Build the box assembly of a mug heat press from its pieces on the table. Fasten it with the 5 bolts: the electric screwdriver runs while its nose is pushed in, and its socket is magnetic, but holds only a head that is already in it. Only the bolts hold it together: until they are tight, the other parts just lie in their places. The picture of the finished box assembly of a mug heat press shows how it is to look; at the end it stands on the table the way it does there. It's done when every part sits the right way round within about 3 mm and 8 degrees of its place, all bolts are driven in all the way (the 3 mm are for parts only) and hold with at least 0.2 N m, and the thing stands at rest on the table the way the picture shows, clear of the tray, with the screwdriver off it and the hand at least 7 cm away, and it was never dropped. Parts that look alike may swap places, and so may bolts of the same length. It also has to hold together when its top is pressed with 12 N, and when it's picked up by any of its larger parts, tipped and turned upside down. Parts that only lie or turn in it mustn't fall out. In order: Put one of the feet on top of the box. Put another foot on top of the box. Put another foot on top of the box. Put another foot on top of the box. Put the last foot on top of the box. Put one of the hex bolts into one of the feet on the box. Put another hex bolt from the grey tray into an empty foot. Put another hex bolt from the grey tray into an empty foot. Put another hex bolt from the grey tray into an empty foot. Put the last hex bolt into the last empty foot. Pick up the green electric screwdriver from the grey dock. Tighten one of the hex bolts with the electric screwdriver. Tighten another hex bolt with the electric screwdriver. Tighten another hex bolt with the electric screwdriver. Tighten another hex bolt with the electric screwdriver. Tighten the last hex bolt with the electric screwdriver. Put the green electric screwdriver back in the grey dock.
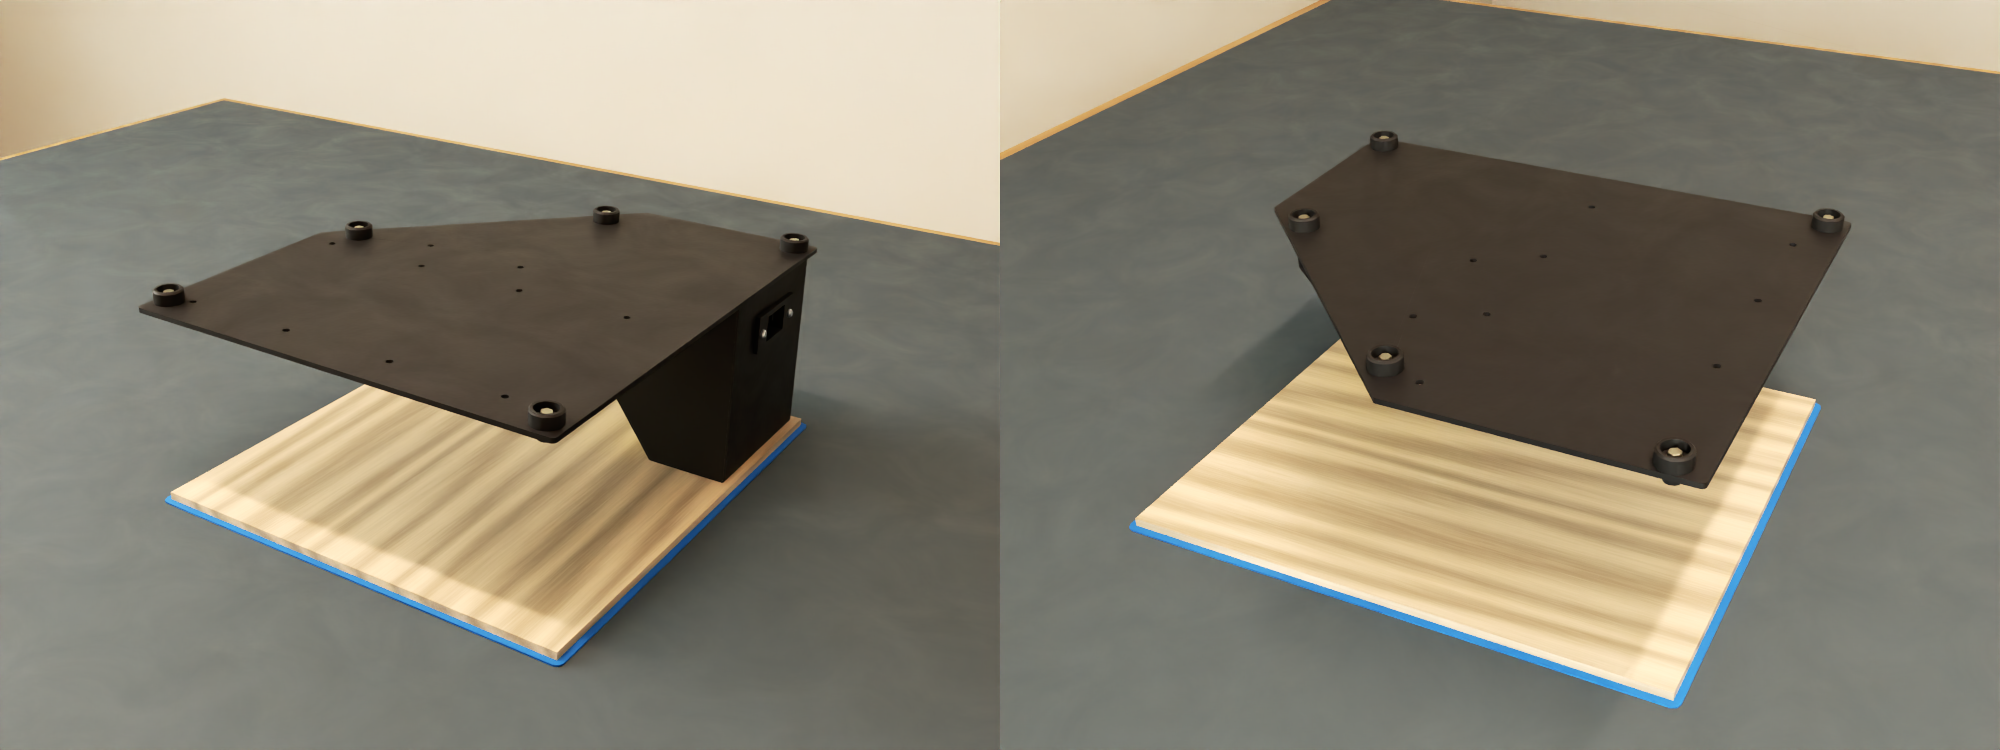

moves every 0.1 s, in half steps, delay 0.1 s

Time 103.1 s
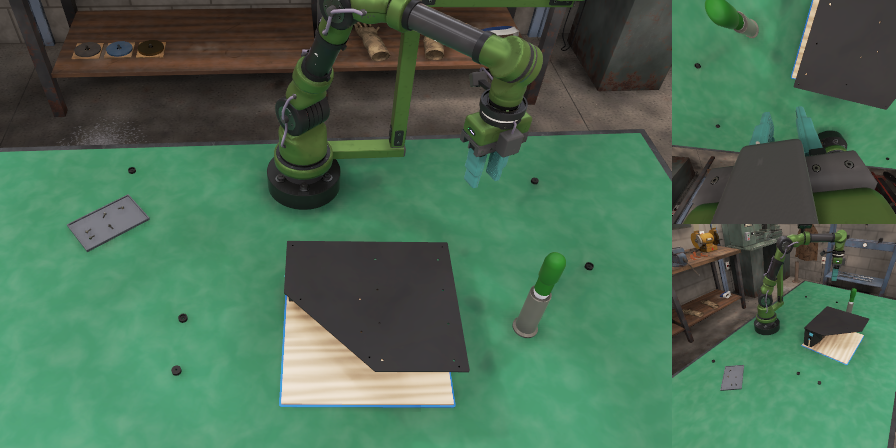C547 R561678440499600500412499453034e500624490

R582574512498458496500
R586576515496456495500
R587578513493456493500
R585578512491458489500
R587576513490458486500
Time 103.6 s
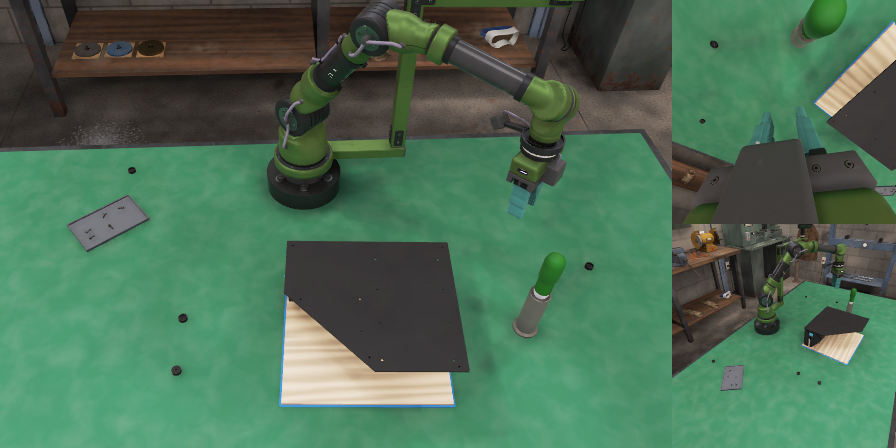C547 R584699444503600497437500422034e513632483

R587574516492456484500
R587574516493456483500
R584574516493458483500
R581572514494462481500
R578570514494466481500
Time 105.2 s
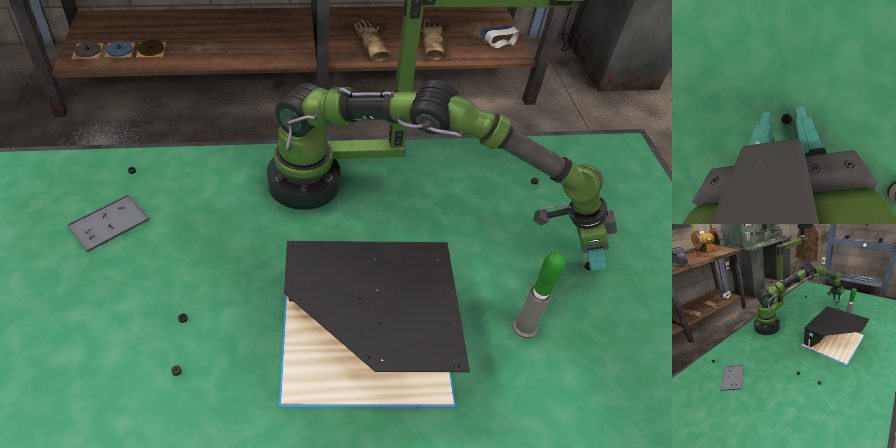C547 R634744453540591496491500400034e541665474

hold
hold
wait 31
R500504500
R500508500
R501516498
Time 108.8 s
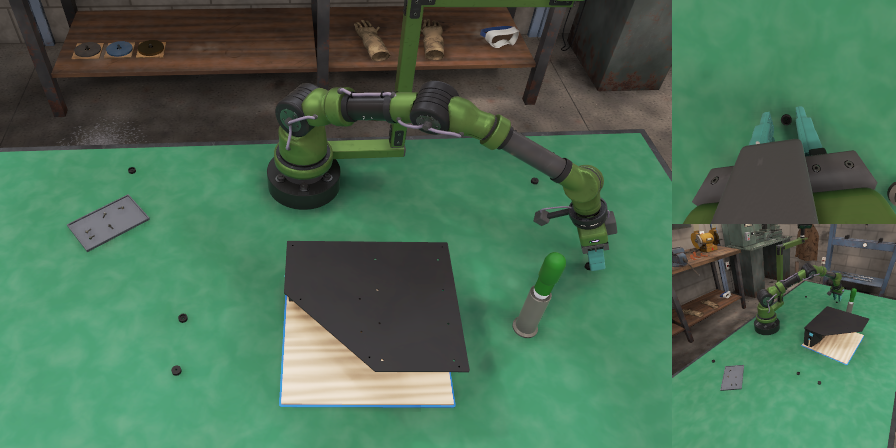C547 R634745452540591496491500400034e541665474

R501522498
R501520498
R501512498
R500508500
hold
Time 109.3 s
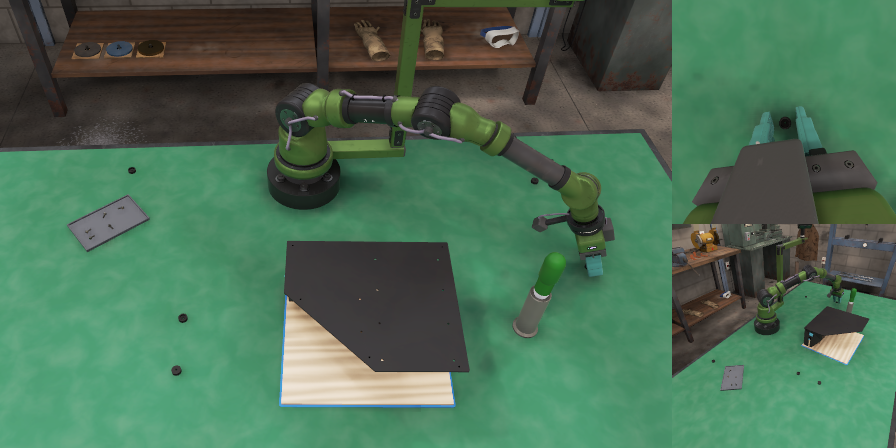C547 R635749452540591496491500400034e542668474

hold
R500502500500500500466
hold
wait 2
R500502500500500500500
hold
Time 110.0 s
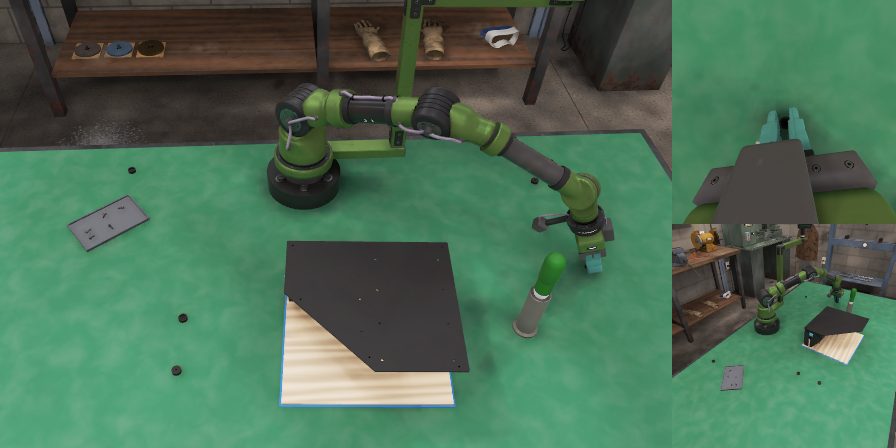C547 R635749452540591496491500400017e542668474

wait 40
R500496497
R498488496500502500500
R495468487500506500500
R489450475500510500500
R483432458500516500500
R478422445500522500500
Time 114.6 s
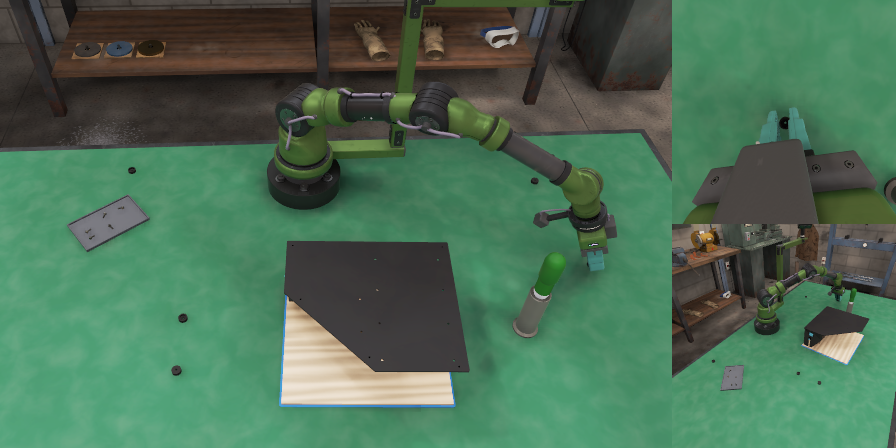C547 R633742449540591494487500401017e540664473

R474418437500524500500
R469420436500526500500
R465420436500528500500
R465418433500528500500
R459426426500528500500
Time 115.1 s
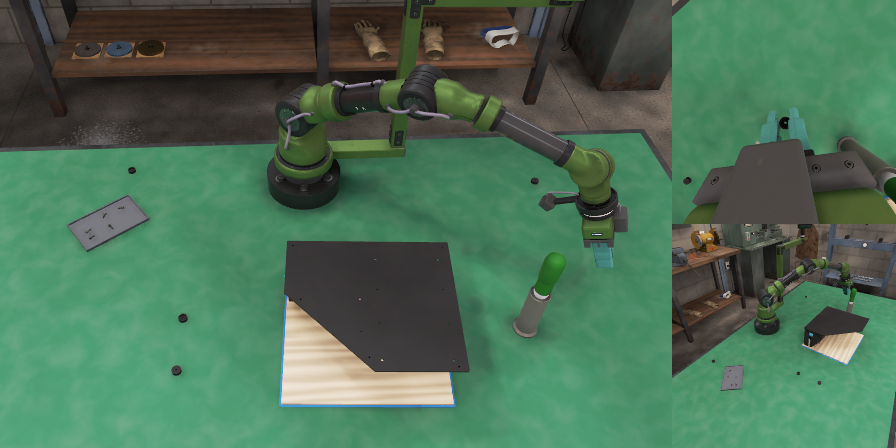C547 R626721433538591485464500407017e534656473

R452438423500532500500
R444450420500536500500
R439460420499538502500
R432474419499540502500
R424486421500542500500
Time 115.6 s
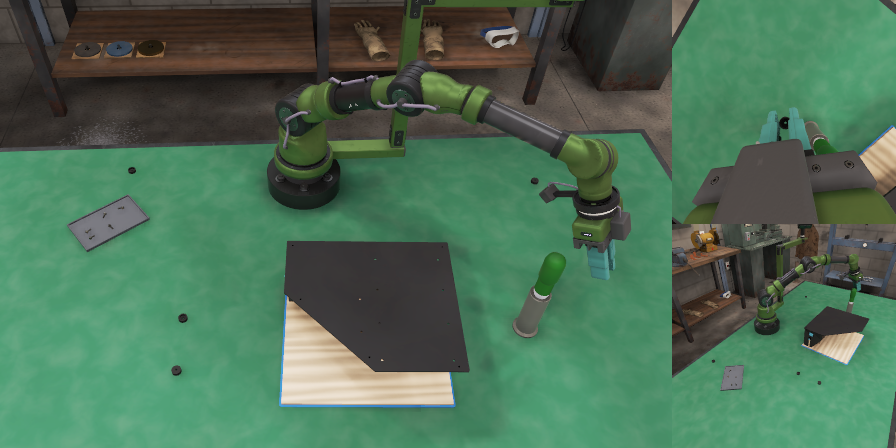C547 R612705412532591474437500422017e529653470

R415498422500542500500
R412508424500542500500
R408516429500542500500
R405516437500542500500
R405514444499542502500
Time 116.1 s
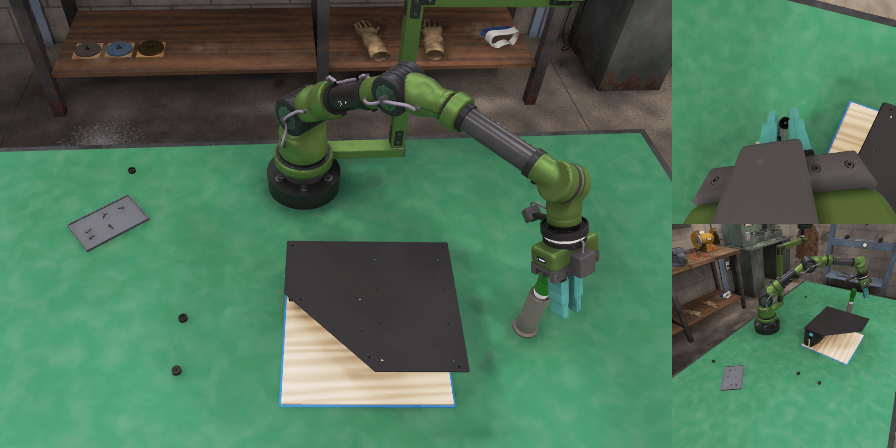C547 R589705391519591464412501453017e522649466

R404516448499540502500
R402516452500540500500
R402516455500540500500
R409516459500536500500
R420516467500532500500
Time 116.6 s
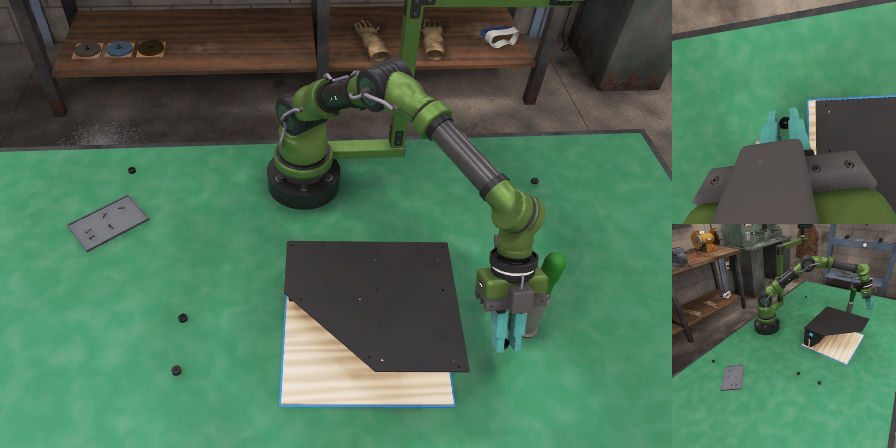C547 R562709377504591459401500490017e516647463

R440514477500524500500
R462510485499514502500
R479506492499506502500
R492502497500502500500
hold
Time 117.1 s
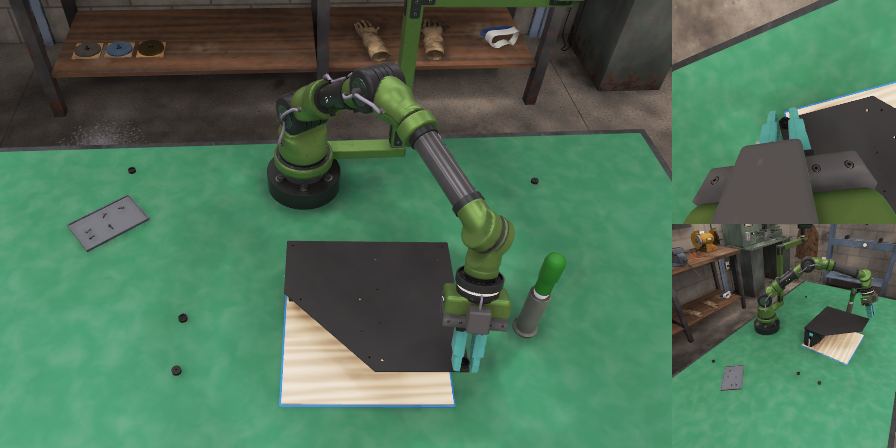C547 R548712371496591459400500509017e513646462

hold
hold
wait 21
R500502500
R500508503
R498514506
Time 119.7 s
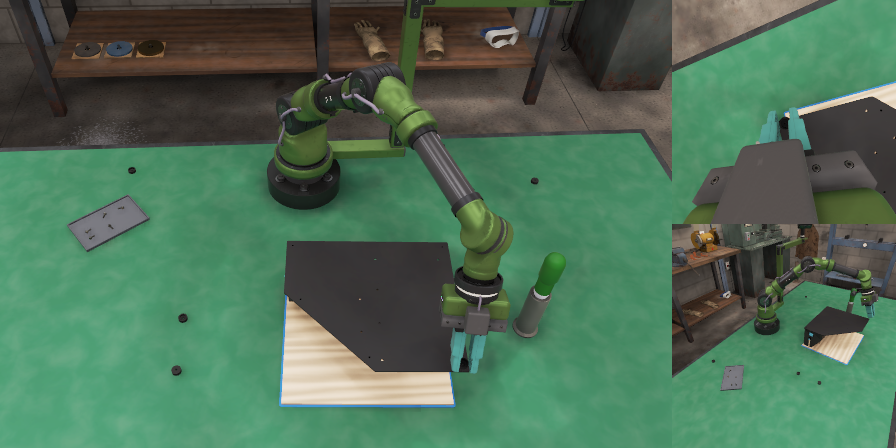C547 R548713371497591459400500509017e513646461

R498520506
R499522504
R500516503
R500510503
hold
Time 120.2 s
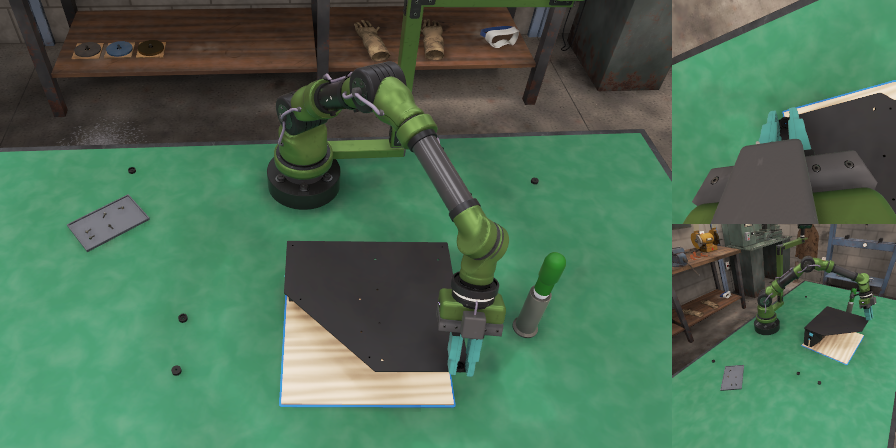C547 R548717372497591459400500509017e513646462

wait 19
R500502500500500500515
R500502500500500500512
hold
hold
hold
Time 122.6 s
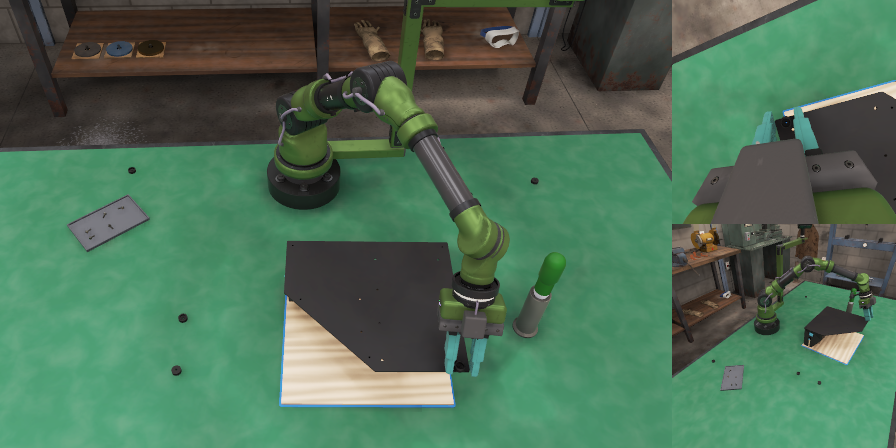C547 R548717372497591459400500509028e513646462

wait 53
R498494499
R497484500503502500506
R487472501506506499500
R473470503510512497500
R449476505518524496500
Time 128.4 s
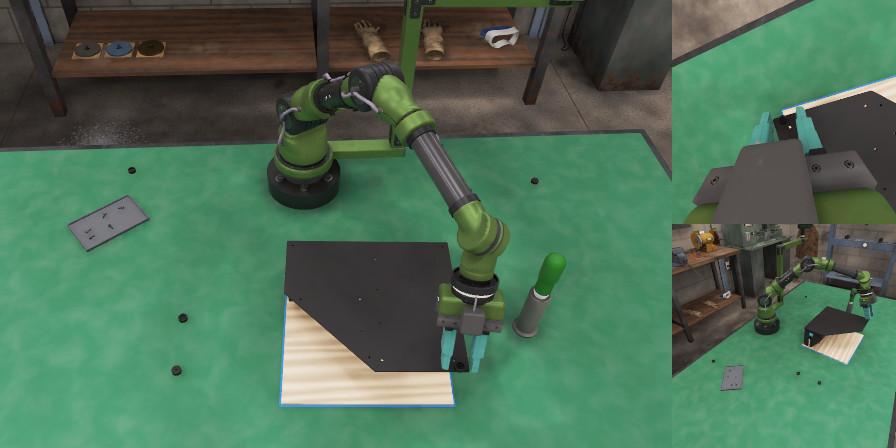C547 R546713372496592462401501512034e513646462

R424488510527534493500
R405502513534542490500
R395510516537548487500
R395510516537548482500
R396508514535548478500
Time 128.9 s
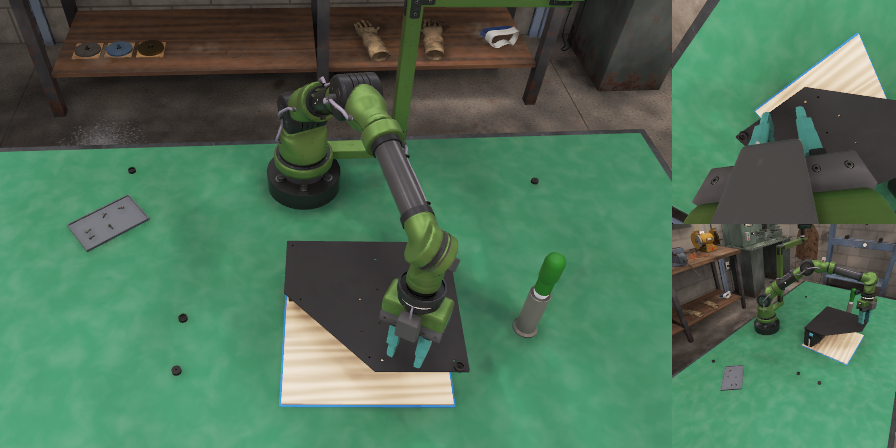C547 R523712376496600491412501548034e504647456

R397510513532546476500
R400514509527546475500
R403522512526546474500
R405526513524544470500
R406530514519542470500
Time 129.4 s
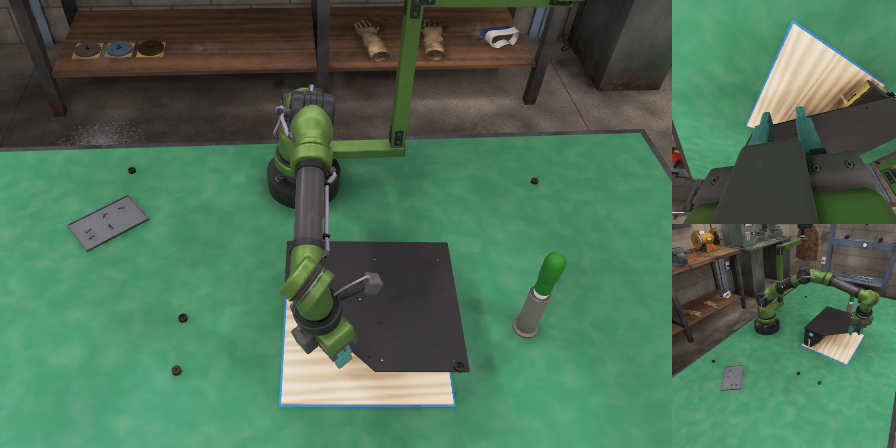C547 R495716379522596515441501581034e486651448

R408534515517542470500
R408536515515542469500
R406538511513542468500
R408536508509542467500
R411534508504542466500
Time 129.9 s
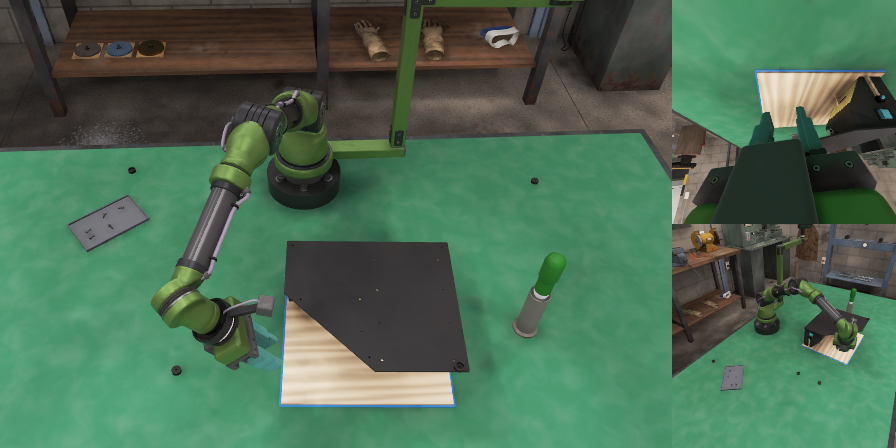C547 R470726382556582512478500598034e465656446

R411530510503542465500
R407530512500542466500
R405536513496544465500
R403542514494544467500
R409542514493540468500
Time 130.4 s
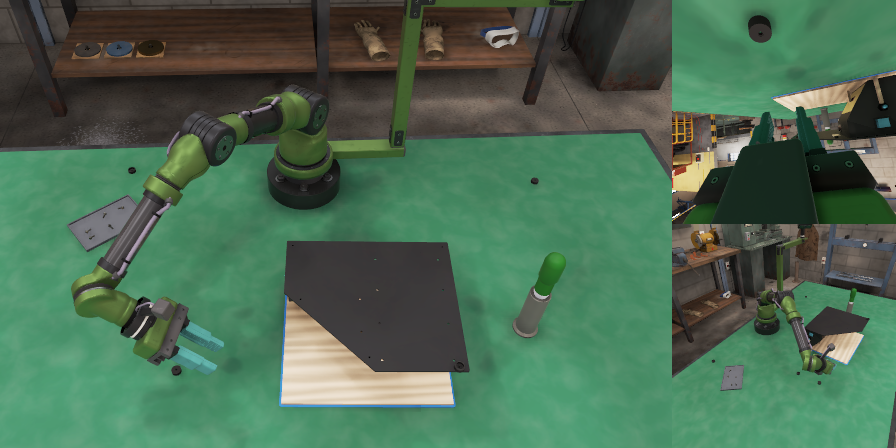C547 R444735385579559484519501598034e443666450

R421534510491534471500
R444524506492526480500
R466516503495518489500
R486508502499508494500
R496502502
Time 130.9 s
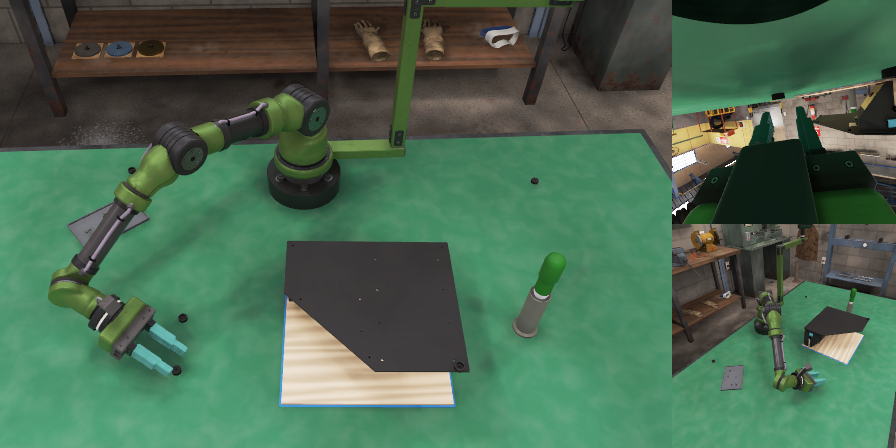C547 R428742387582541461543500590034e428677456

hold
hold
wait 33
R500504497
R500510497
R501516498
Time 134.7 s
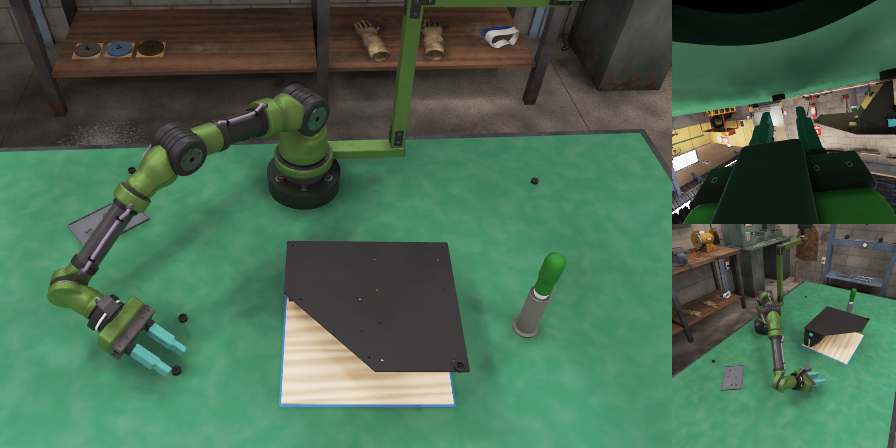C547 R428742387583541461543500590034e428678456

R501518498
R501516498
R503512500
R503508500
hold
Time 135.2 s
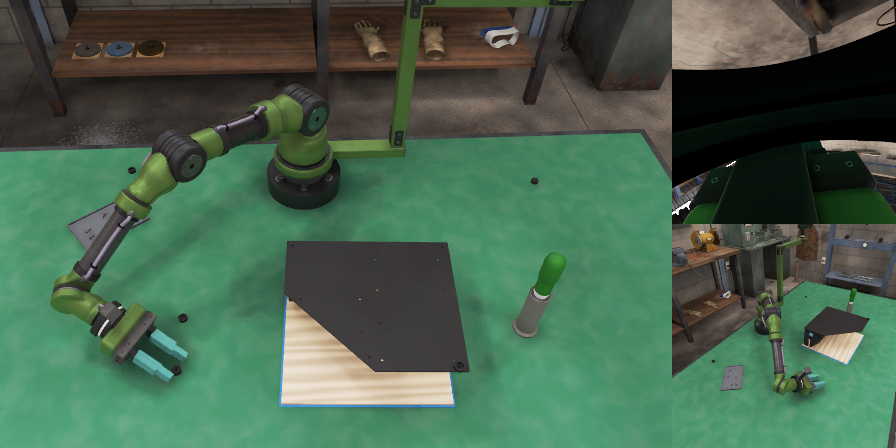C547 R429746387583541461543500590034e428681455

hold
R500498500500500500466
hold
R500500500
hold
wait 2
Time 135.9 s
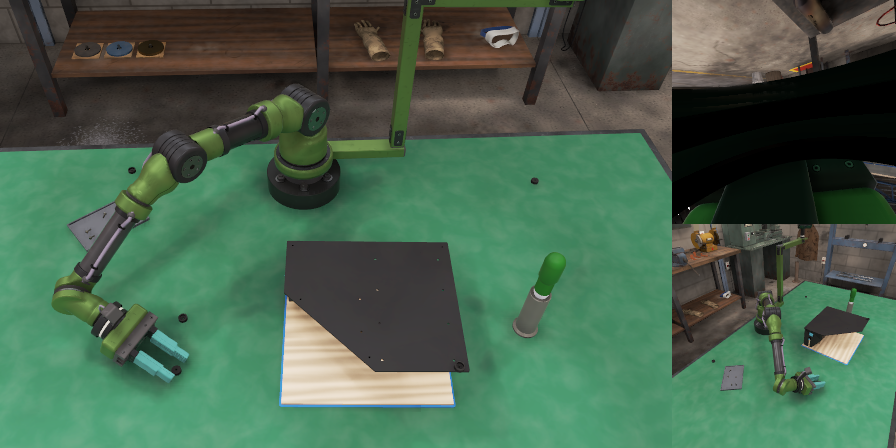C547 R429747387583541461543500590034e428681455

hold
hold
hold
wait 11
R500500500501500506500
R501498498505500513500
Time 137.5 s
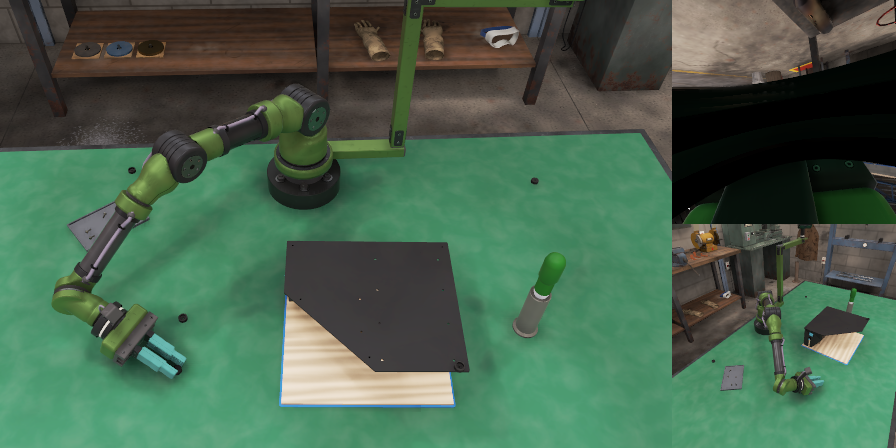C547 R429747387583541461543500590016e428681455

R503498500513500527500
R504498501521500540500
R506498499524500552500
R504502498529500560500
R503504500532500565500
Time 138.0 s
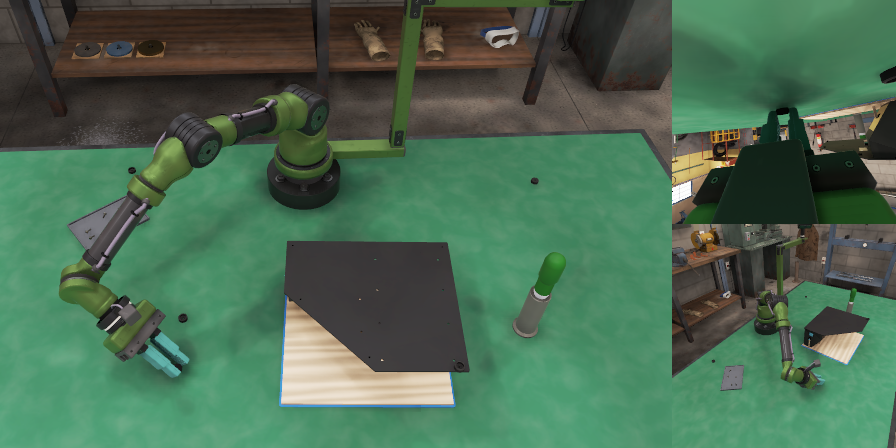C547 R430746387567568468543500590016e438667452

R502504501531500567500
R499504502531500567500
R497506500532500565500
R497508500530500561500
R498510499526500553500
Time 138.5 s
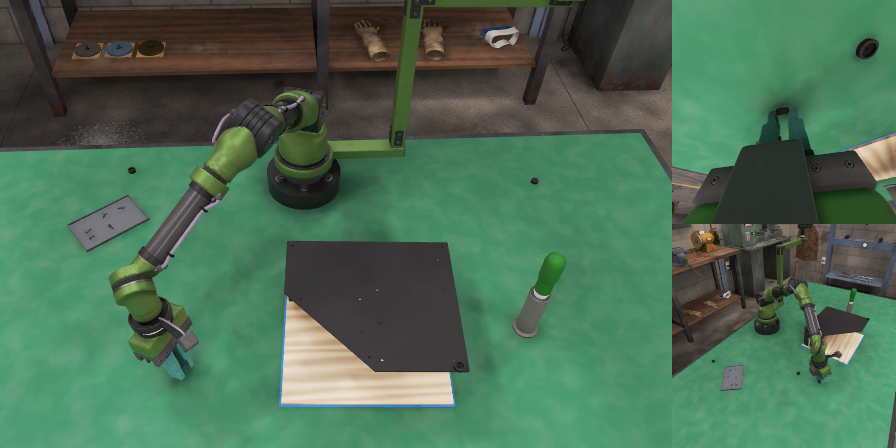C547 R430748387513599494543500590016e466657445

R500508497518500540500
R500506500513500527500
R499504502507500515500
hold
R500502500
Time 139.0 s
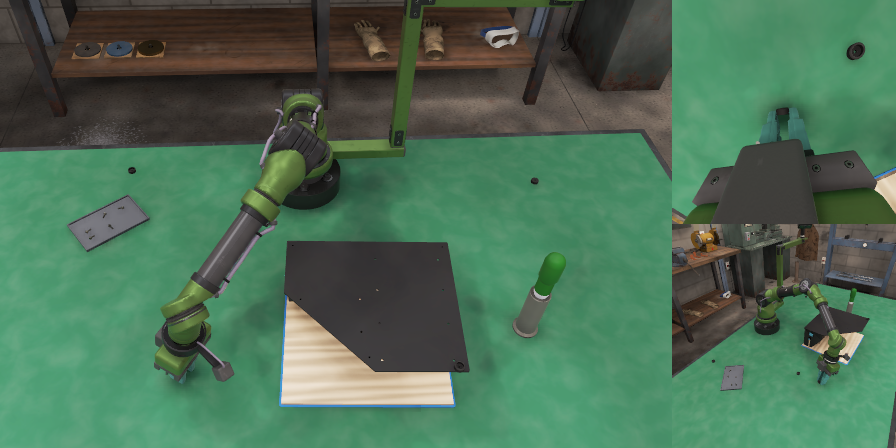C547 R429749387480598509543500590016e481663441

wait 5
R500502500500500500515
R500502500500500500514
hold
hold
hold
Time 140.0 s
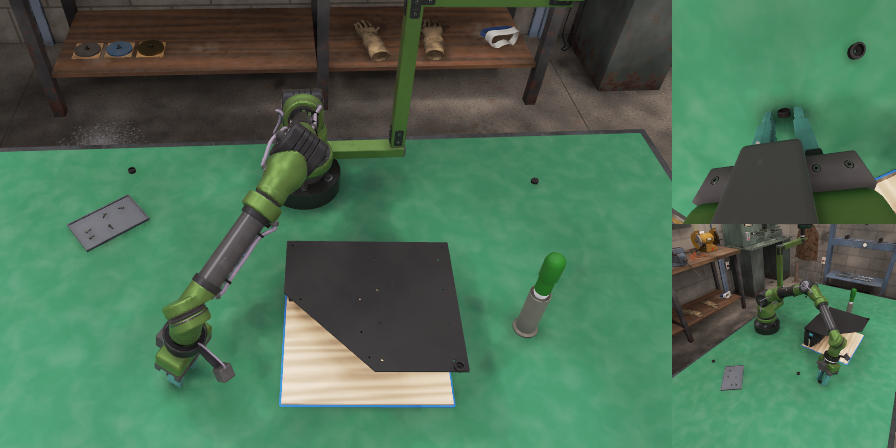C547 R429749387480597509543500590031e481663441

hold
hold
hold
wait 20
R500500500497500493500
R502498501493500483500
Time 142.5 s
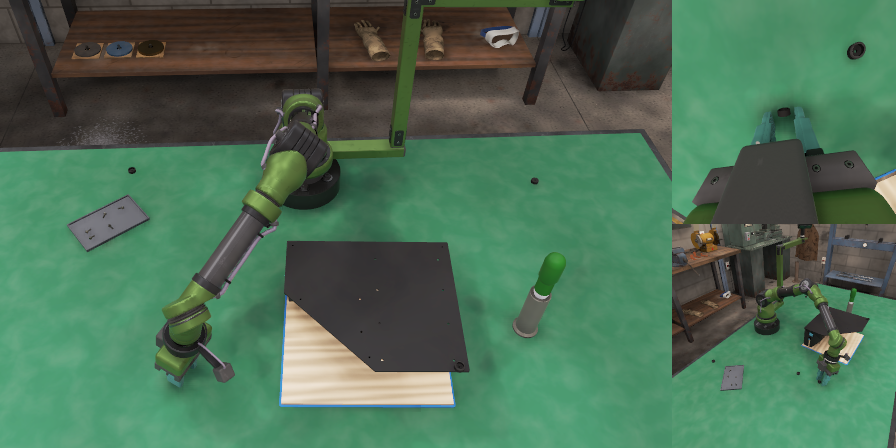C547 R429749387480598509543500590030e481663441

R502496501484500467500
R502492501478498455500
R500490500472500443500
R500488500469500433500
R499490502468500431500
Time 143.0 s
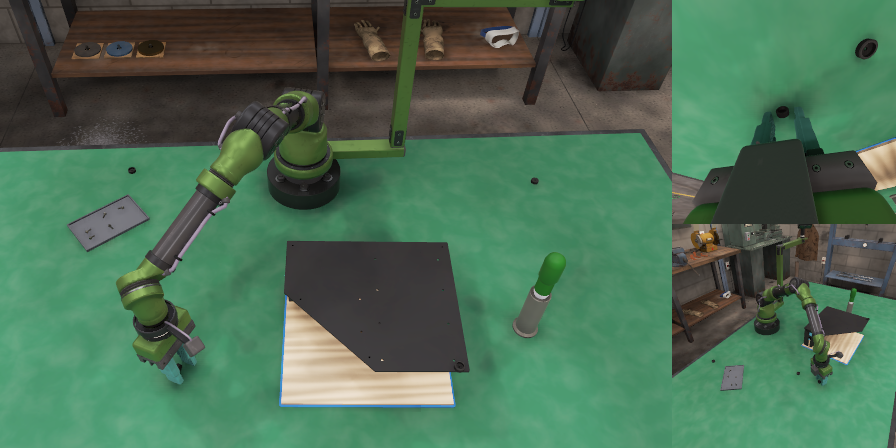C547 R430748387520597491543500590030e466657445

R499492502466500431500
R499492502466500431500
R496492502467500432500
R493494503471500437500
R492496504474500447500
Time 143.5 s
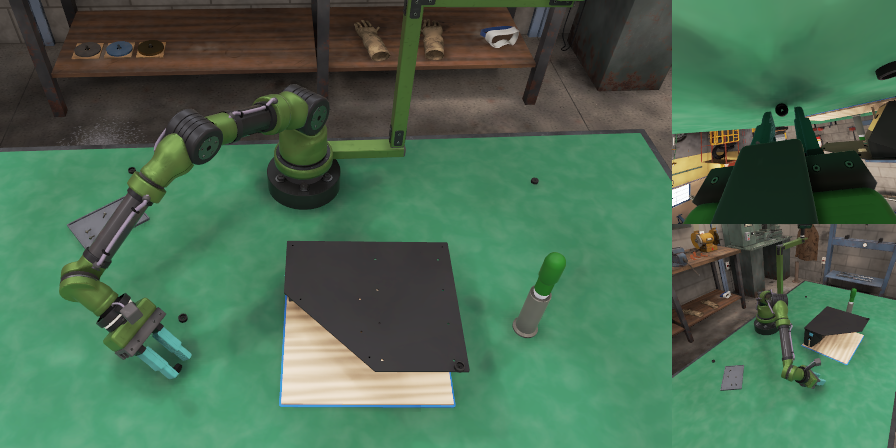C547 R429745387573560466543500591030e436668453

R493498503481500462500
R496500502487502476500
R497500500494502488500
R500500500
hold
